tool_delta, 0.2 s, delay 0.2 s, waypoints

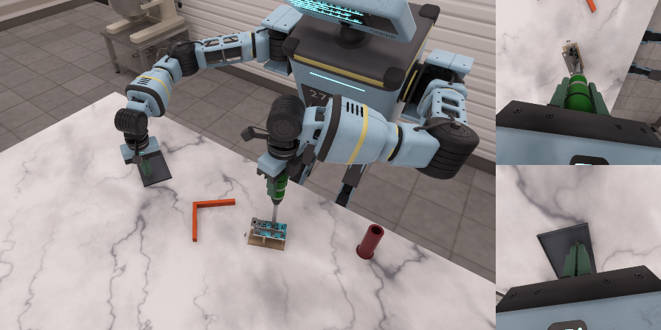R -331 770 729, 0 100 0, -90 0 -43, 2. L 77 580 499, 0 100 0, 66 0 75, 35. Base. Camera 798, 1 71 70, 100 -1 0

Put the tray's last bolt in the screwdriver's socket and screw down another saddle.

R500500500500500499498 L500499499500501500465 B500500500
